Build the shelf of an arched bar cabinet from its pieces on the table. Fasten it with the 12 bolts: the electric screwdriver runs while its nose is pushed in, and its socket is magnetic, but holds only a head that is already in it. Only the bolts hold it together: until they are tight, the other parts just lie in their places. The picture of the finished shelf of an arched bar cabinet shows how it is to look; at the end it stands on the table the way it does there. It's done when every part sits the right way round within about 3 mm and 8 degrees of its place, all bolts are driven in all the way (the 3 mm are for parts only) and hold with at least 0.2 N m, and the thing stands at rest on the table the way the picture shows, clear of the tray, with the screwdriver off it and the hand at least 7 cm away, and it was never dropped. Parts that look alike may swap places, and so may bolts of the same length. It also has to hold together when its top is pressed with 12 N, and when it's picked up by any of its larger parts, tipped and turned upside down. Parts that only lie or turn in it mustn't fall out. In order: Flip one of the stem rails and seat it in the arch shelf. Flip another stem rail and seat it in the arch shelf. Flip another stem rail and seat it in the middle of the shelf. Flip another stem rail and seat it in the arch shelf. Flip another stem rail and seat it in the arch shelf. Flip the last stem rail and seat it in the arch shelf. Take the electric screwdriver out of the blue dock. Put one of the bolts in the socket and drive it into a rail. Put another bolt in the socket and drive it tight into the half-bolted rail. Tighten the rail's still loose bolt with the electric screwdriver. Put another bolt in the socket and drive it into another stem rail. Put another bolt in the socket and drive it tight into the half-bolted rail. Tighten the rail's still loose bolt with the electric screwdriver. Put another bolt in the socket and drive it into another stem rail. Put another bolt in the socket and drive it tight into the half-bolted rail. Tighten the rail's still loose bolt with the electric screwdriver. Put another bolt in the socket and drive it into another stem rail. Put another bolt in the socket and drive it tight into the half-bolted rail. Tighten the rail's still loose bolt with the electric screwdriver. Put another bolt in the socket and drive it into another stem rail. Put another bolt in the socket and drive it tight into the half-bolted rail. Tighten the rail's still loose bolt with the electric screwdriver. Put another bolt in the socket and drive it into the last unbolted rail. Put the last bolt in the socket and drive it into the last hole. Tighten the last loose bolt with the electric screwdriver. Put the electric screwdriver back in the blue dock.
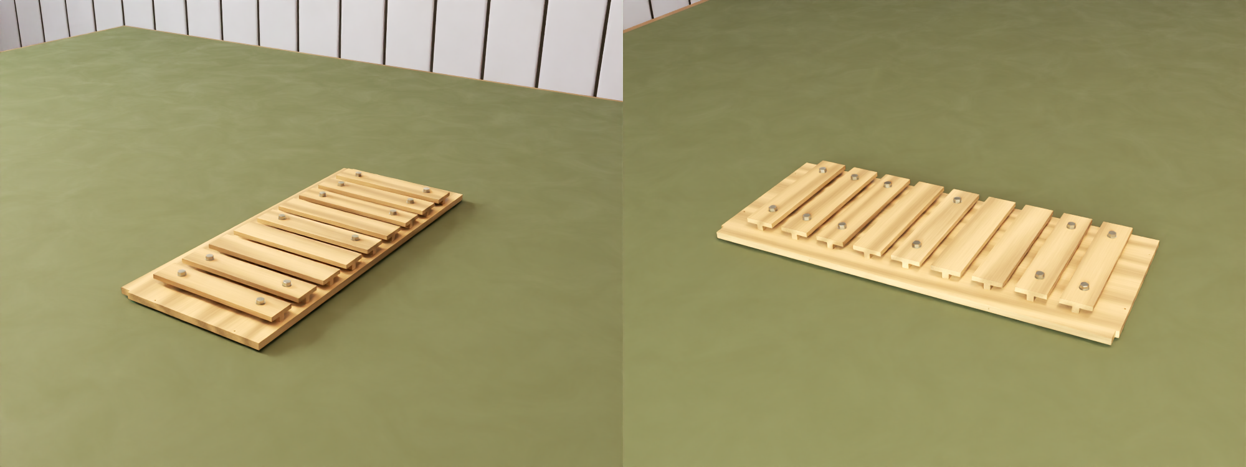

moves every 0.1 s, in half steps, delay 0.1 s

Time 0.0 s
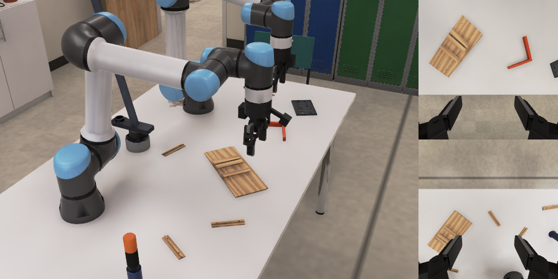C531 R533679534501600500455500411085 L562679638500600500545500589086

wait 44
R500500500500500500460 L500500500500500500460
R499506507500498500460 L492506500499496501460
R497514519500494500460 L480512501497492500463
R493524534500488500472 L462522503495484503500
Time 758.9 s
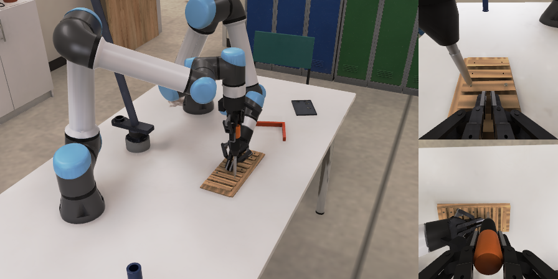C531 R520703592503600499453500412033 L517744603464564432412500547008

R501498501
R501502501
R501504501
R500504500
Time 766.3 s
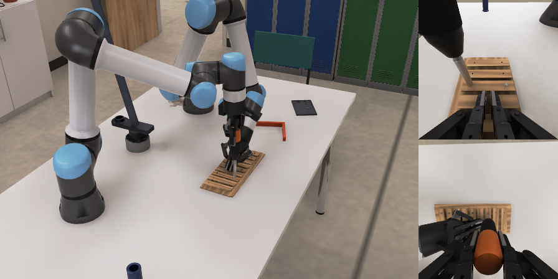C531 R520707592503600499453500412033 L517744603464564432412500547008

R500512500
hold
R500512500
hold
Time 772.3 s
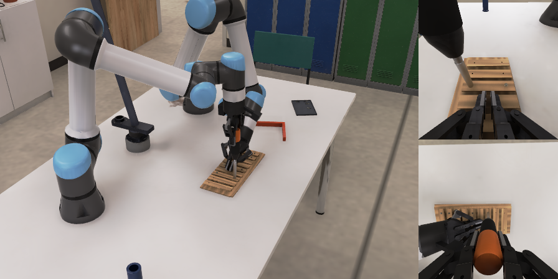C531 R520707592503600498453500412033 L517744603464564432412500547008

R482470511
R470478516
R456488522
R446496527
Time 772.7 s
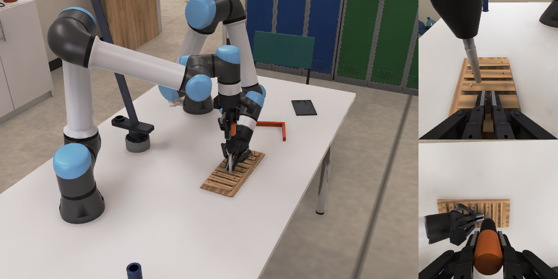C531 R515701595503600499453500412033 L517744603464564432412500547008

R449502524
R460504518
R475504513
R486502506
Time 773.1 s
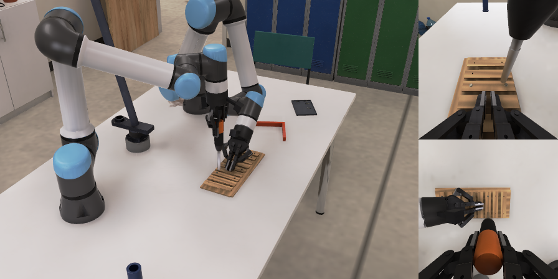C531 R505702600503600499453500412033 L517744603464564432412500547008

hold
hold
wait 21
R500500500
R500504500
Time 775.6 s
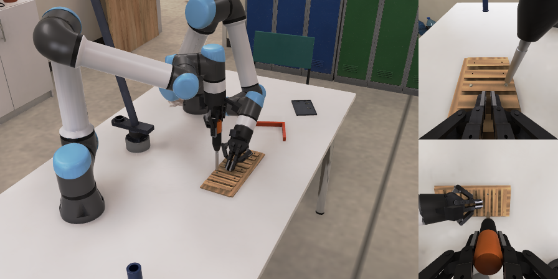C531 R504703600503600499453500412033 L517744603464564432412500547008

R500508503
R501510501
R500510500
R500508500
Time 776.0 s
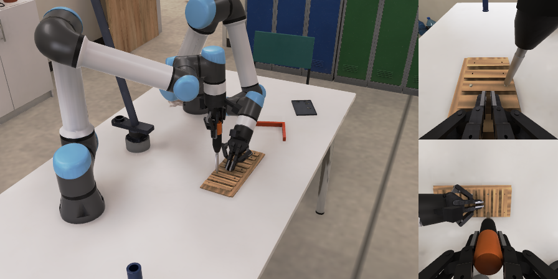C531 R505705600502600499453500412033 L517744603464564432412500547008

R500504500
R500504500
R500504500
R500506500
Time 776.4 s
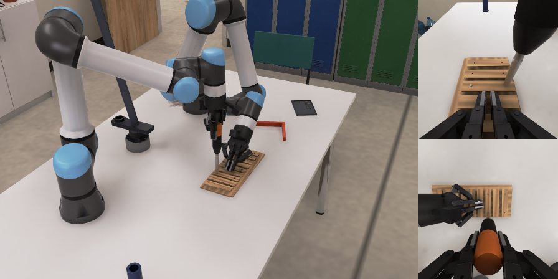C531 R504706600502600499453500412033 L517744603464564432412500547008

R500508500
R500510500
hold
R500508500
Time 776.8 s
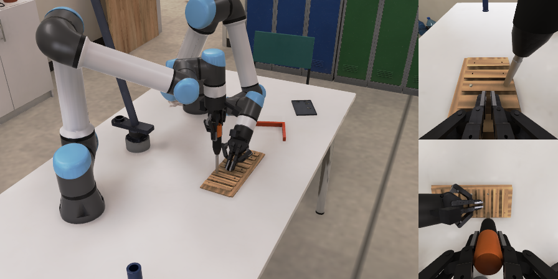C531 R505707600502600499453500412033 L517744603464564432412500547008

hold
R500508500
R500508500
hold
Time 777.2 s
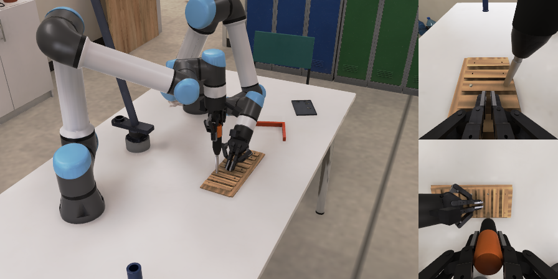C531 R505707600502600499453500412033 L517744603464564432412500547008

R499508499
R499510499
hold
R500510500
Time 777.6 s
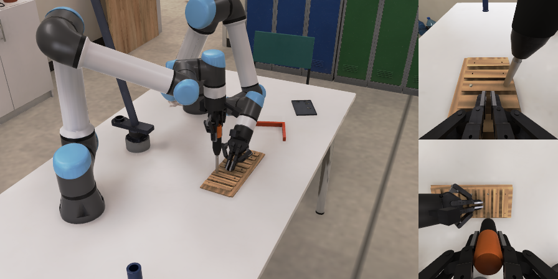C531 R504707600502600499453500412033 L517744603464564432412500547008

hold
hold
hold
hold
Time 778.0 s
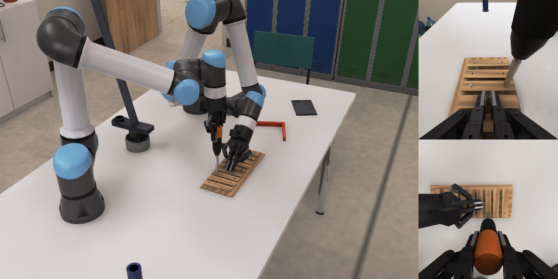C531 R505708600502600499453500412033 L517744603464564432412500547008

hold
hold
hold
hold
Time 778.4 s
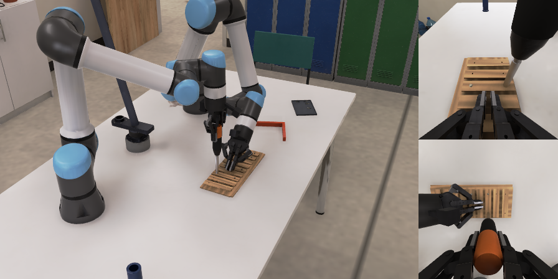C531 R505708600502600499453500412033 L517744603464564432412500547008

hold
hold
hold
R500508500
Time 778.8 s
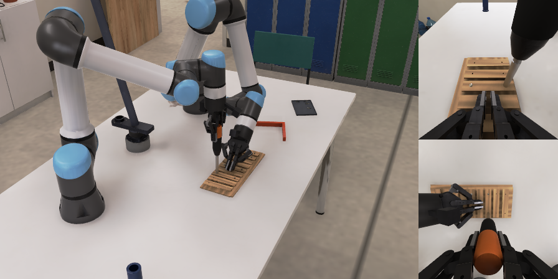C531 R505708600502600499454500411033 L517744603464564432412500547008

hold
hold
hold
hold
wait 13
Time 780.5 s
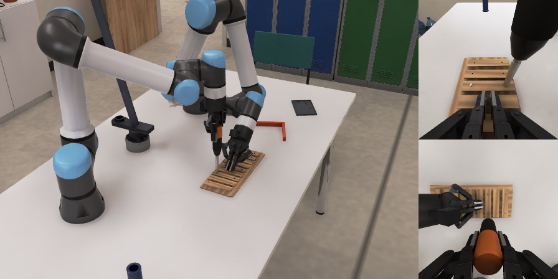C531 R505708600502600499453500412033 L517744603464564432412500547008

hold
hold
hold
hold
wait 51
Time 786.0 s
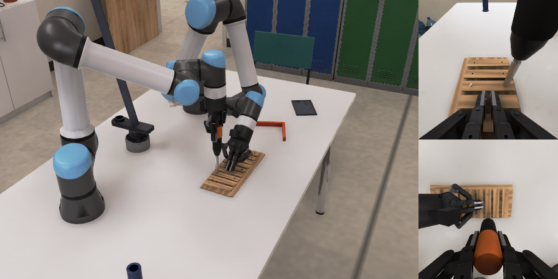C531 R505708600502600499453500412033 L517744603464564432412500547008

hold
hold
hold
R499506499
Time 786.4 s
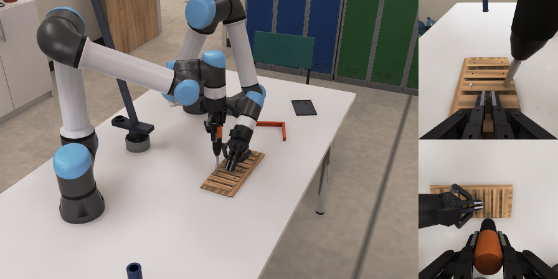C531 R505708600502600499453500412033 L517744603464564432412500547008

R499502499
R499496499
R497492500
R497486500
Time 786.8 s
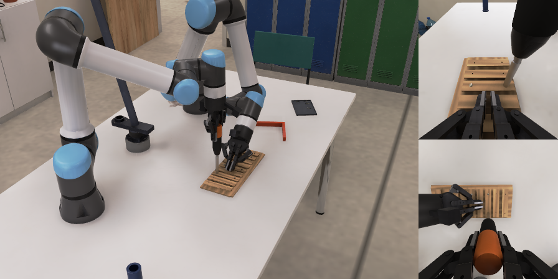C531 R504707600503600499453500412033 L517744603464564432412500547008

R500474500
R501472499
R501478499 L499514499
R500486500 L499508501
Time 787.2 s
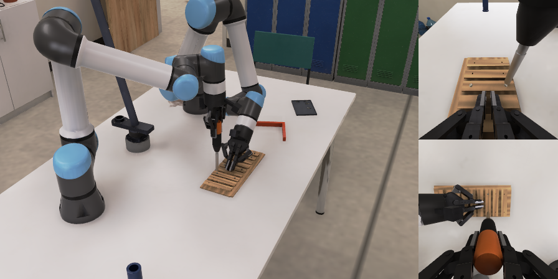C531 R504703600503600499453500412033 L517744603464564432412500547008

L499500501
L505488510501500499500
L513474522501500496500
L525468541502500491500
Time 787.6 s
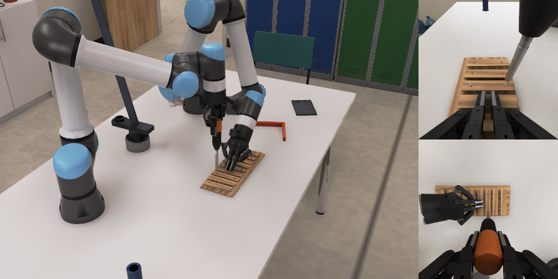C531 R504701600502600499453500412033 L517743604464565433412500547008

L539472559502500486500
L549482571502500480500
L555492576506500476500
L560498583508500473500
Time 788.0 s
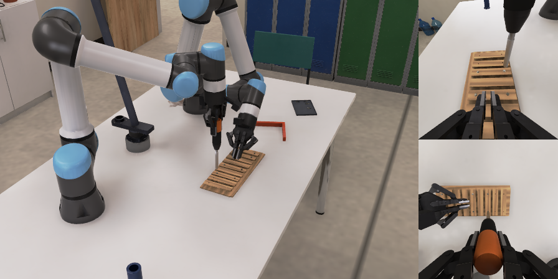C531 R504701600502600499453500412033 L525738616471568433412509546008

L561500587510502471500
L561500587511502472500
L561498587513502474500
L563500589514502475500
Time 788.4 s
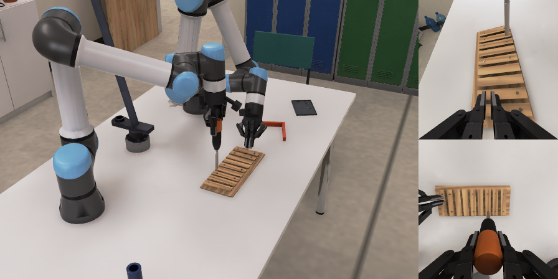C531 R504701600502600499453500412033 L538737634486576436416524548008

L564504587516504476500
L564504587517504478500
L563502586519506479500
L560502586520506480500
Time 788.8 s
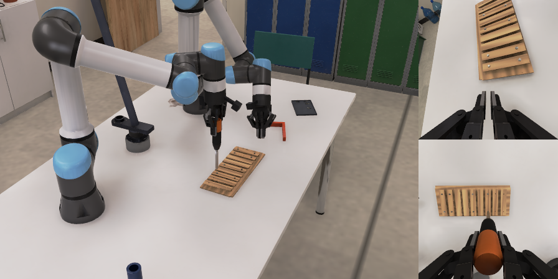C531 R504701600502600499453500412033 L552737653498583444422534553008

L559502587519508482500
L559502587520510483500
L560502586520510486500
L560502586522512487500
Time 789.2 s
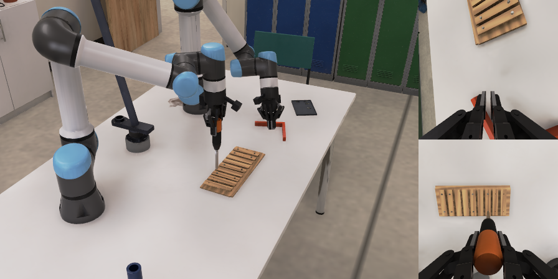C531 R504701600503600499453500412033 L564738671506589454430537562008

L563502589521514489500
L563500589522514490500
L561500587521516492500
L564500587521518495500
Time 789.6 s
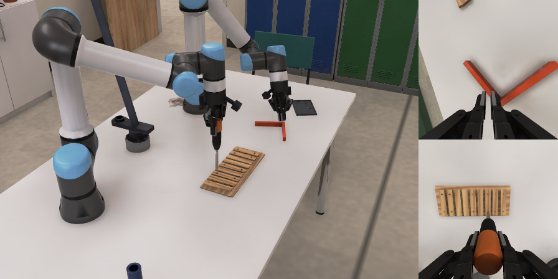C531 R504701600503600499453500412033 L578738689510594466440533573008

L563502589521520495500
L561502587520520496500
L560500586521522497500
L558498585520524499500
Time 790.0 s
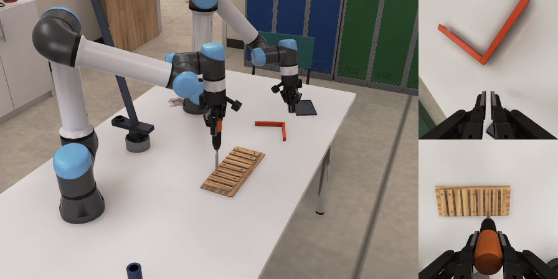C531 R504701600503600499453500412033 L591738708509597478453524585008

L560498586518524500500
L561500587519526503500
L560500586519526503500
L557502580516526503500
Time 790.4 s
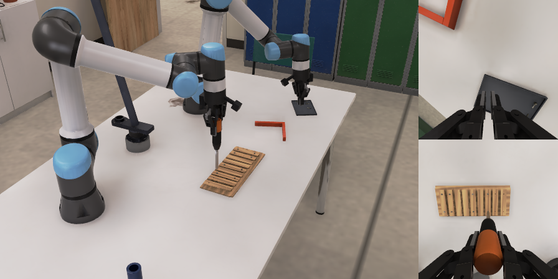C531 R504701600503600499453500412033 L604738726506599489470512594008

L551506575514524505500
L540512563512520505500
L529516545509514502500
L517518526506508500500
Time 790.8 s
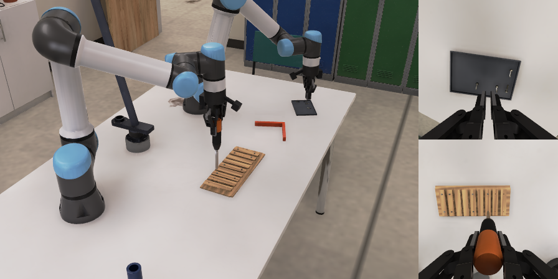C531 R504701600503600499453500412033 L615739742501600498486502599008

L506516511503504500500
L502510504
hold
hold
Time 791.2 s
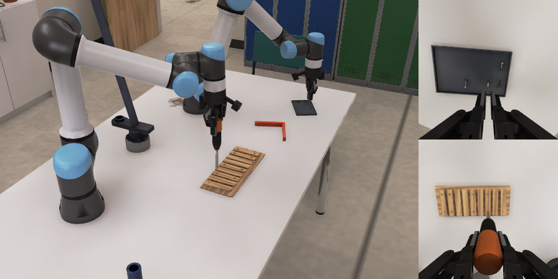C531 R504701600503600499453500412033 L617742746500600500491500600008

hold
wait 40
L500502500
L500506500
L497512500500498500500
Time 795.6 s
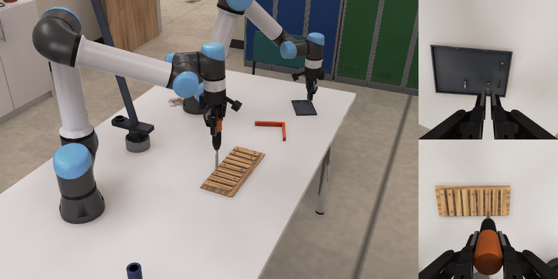C531 R504701600503600499453500412033 L617743746501600500491500600008

L497518500
L499522499500498500500
L500518500
L500512500
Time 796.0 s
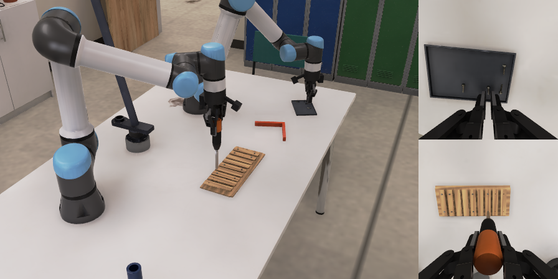C531 R504701600503600499453500412033 L617747746500600500489500599008

L500508500
L500506500
L501502499
L500500497
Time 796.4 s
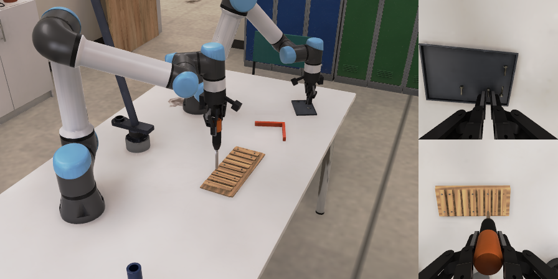C531 R504701600503600499453500412033 L617748746500600500489500599008

L496500496
L493500499
L494500500
L497502500
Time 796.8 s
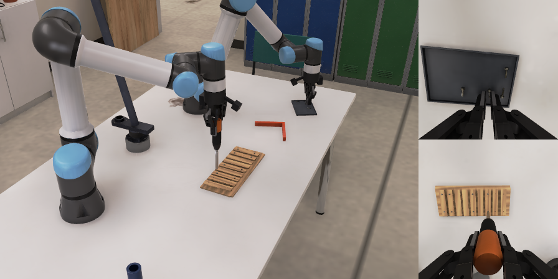C531 R504701600502600499453500412033 L616748745501600500489500599008

hold
hold
L500502500500500500495
hold
hold
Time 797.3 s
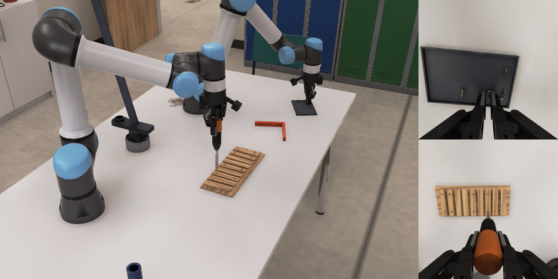C531 R504701600503600499453500412033 L616748745501600500489500599002

hold
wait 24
R506498505503500500500 L500498500
R514498515505500497500 L500492500
R524496530512502492500 L497482495500498500500
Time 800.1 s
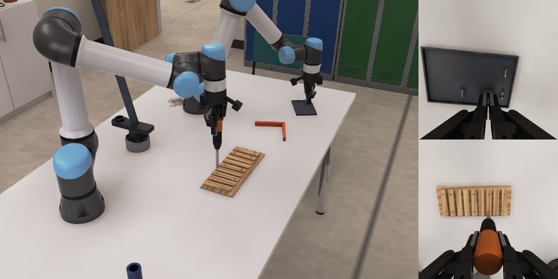C531 R505701601503600500453501412033 L616748745500600500489500599002

R538496547519502488500 L492474488497496500500
R553496564526502486500 L480472474492492503500
R562496575530502484500 L466476457488486505500
R567494579533502481500 L454482437482478508500
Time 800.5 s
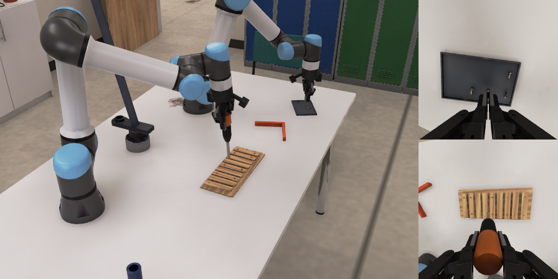C531 R515701612511598515452518414033 L613743741499600497484503599002

R568494580534500480500 L441492425478474510500
R562496575533498481500 L432498417475472513500
R558494568530498484500 L432500415475472516500
R547492553525498487500 L433502413476472518500
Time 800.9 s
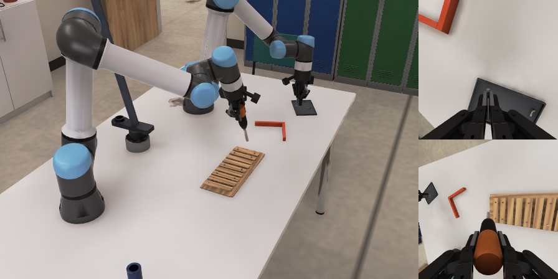C531 R529700628523590536457543421033 L600741725494598481465516592002

R532496537518498492500 L431502412476470518500
R517498520511498494500 L433500413477470520500
R507498507 L433500413476472521500
R501498501 L433502413477474522500
